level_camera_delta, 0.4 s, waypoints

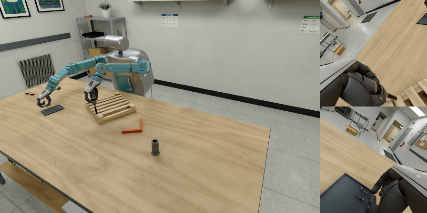R -918 734 1326, 0 97 -22, -72 -15 -68, 0, tips 17 37 106, 18 57 108, 6 43 74. L -458 590 1159, 7 100 6, 71 -9 70, 25, tips 19 -27 123, 23 -67 124, 6 -67 124. Base. Camera 761, -1 49 87, 100 2 0

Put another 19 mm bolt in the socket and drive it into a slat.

R500500500t500500500m500501500 L499503501500500500485t502468487i498516495m500514494
